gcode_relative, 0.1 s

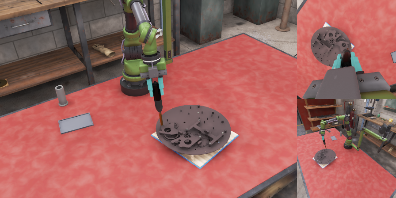R 403 -109 247, 16 1 -99, -46 -89 -8, 28. Camera 1238 -579 917, -72 37 -59, 50 87 -6

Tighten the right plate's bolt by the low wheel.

G91 G1 X-0.3 Y0.8 Z-3.0 A0.0 B0.0 C0.0 S0.0
